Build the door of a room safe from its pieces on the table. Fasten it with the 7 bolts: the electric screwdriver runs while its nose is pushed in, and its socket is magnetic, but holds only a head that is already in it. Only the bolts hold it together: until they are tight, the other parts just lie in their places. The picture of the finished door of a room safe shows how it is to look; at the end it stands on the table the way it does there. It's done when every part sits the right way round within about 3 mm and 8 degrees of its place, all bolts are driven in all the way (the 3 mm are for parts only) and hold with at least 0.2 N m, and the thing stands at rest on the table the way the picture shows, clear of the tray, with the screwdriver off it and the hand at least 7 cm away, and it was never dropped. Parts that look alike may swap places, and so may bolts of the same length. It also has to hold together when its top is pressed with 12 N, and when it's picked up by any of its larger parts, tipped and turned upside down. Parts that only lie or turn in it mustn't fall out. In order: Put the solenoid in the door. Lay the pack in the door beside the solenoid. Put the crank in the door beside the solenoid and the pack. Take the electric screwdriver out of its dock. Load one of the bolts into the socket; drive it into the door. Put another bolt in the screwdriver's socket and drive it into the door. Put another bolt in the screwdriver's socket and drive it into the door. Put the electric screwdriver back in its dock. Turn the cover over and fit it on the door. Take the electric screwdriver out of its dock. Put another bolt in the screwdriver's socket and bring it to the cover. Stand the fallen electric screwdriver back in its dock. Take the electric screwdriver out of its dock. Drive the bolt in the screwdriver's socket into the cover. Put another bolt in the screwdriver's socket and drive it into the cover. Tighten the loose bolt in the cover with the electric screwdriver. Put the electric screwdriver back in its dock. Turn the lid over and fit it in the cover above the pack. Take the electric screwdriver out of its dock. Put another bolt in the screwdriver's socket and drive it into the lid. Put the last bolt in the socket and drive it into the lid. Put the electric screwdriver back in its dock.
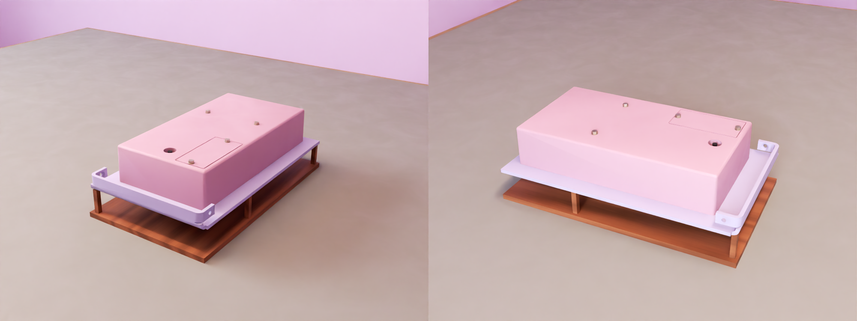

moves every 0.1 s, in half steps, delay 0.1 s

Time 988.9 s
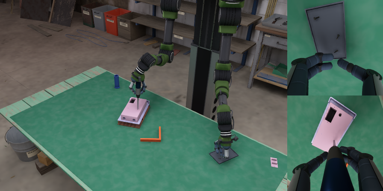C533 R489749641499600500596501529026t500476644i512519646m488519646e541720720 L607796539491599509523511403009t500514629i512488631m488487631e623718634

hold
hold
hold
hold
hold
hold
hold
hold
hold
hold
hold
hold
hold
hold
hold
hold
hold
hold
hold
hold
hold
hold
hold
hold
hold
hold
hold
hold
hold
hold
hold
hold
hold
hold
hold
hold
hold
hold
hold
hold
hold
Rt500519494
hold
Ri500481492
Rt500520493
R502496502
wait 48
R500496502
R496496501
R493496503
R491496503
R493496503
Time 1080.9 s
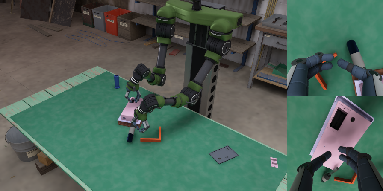C533 R479771647500600500596500529018t500482646i512516646m488517646e527767714 L486782581500600498414501551009t500514629i512488631m488487631e568745625

L434488517556454480500
L445490515548462482500
L459492513537470486500
L474494510524480490500
L485496505515488495500
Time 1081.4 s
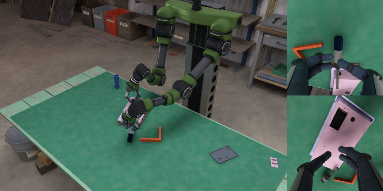C533 R479771647500600500596500529018t500482646i512516646m488517646e528767714 L476780584509595529404500529009t500514629i512488631m488487631e556726615

hold
hold
L502498502500498500500
hold
hold
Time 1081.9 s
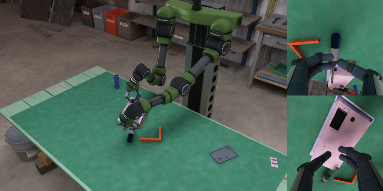C533 R479771647500600500596500529018t500482646i512516646m488517646e527767714 L474780585509594534403500525009t500514629i512488631m488487631e555723614

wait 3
Lt500500501i500499501
Lt500509508i500491507m500492507
Lt500529517i500471516m500472516
Lt500549516i500455516m500455516
Lt500549507i500450507m500450507
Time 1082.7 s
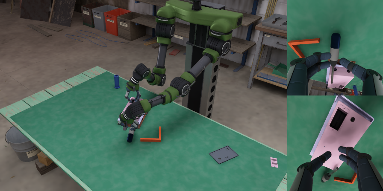C533 R479771647500600500596500529018t500482646i512516646m488517646e527767714 L474780585509594534403500525064t500542647i512461647m488461647e555723614

Lm500466500
Lt500515497i500482497m500482498
hold
hold
hold
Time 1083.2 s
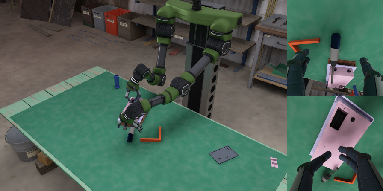C533 R479771647500600500596500529018t500482646i512516646m488517646e527767714 L474780585509594534403500525126t500575646i512426647m488426647e555723614

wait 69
L504500503t500496500i500504500m500504500
L505510507t500489500i500512500m500512500
L508524514t500489500i500512500
L509536520t500490499i500511499m500510499
L510542524t500490499i500511499m500510499
L510546526t500489500i500512500m500510500
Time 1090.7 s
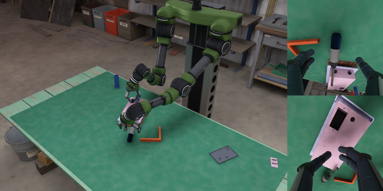C533 R479771647500600500596500529018t500482646i512516646m488517646e527767714 L475785587509594534403500525096t500557645i512445646m488444647e556727616

L508548526t500488500i500513500m500511500
L508552526t500488500i500513500m500512500
L506550523t500488500i500506500m500511500
L507544519t500495500i500505500m500505500
L505534515t500496500i500504500m500505500
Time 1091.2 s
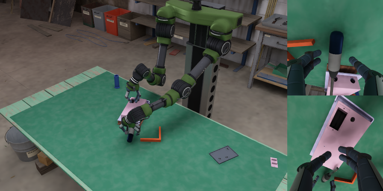C533 R479771647500600500596500529018t500482646i512516646m488517646e527767714 L476795591509594534403501525068t500542646i512458646m488457647e558731619

L505520509t500497500m500502500
Lt500492499i500506500m500506499
Lt500487498i500510499m500510499
Lt500497500i500503500m500503500
Lt500493501i500509501m500508501
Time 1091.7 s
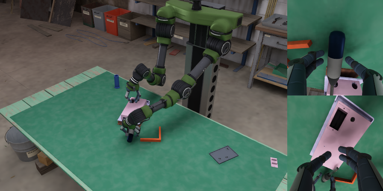C533 R479771647500600500596500529018t500482646i512516646m488517646e527767714 L476797592509594534403500525050t500533645i512467646m488465646e558732619

Lt500489501i500511501m500511501
Li500512500m500512500
Li500511500m500513500
Lt500501500i500506500m500506500
Lt500498499i500502499m500501499
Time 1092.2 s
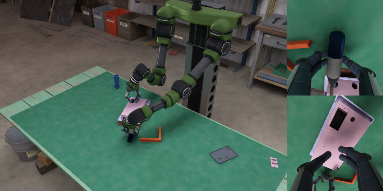C533 R479771647500600500596500529018t500482646i512516646m488517646e527767714 L476797592509594534403500525030t500524646i512478647m488478647e558732619

Lt500488496i500506497m500505497
Lt500479493i500512496m500511496
Lt500476490i500517494m500516494
Lt500478491i500518494
Li500519493m500517494
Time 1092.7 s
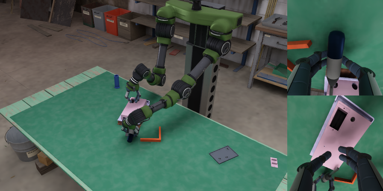C533 R479771647500600500596500529018t500482646i512516646m488517646e527767714 L476798592509594534403500525025t500520644i512478647m488478646e558732620

Lt500481492m500518494
hold
L502496502
hold
hold
